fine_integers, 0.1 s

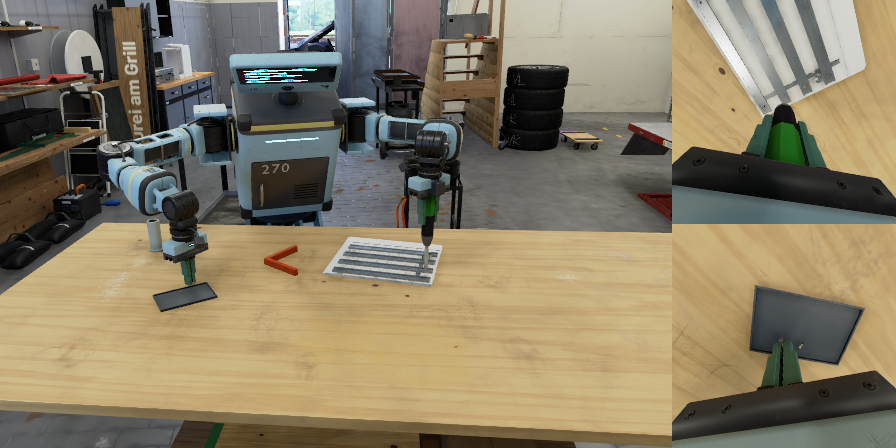R 510 -352 38, 0 0 -100, 63 -77 0, 2. L 583 296 168, 0 0 -100, -33 95 0, 33. Base. Camera 1881 -287 681, -91 23 -35, 25 97 -2
50969,-35224,3789,-29562,-10566,14,174,58260,29623,16767,-5193,30973,-15,3269,0,0,0

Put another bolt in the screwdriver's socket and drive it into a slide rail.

51023,-35207,3759,-29563,-10564,35,0,58290,29614,16258,-5181,31005,-60,7,-14,-21,-2
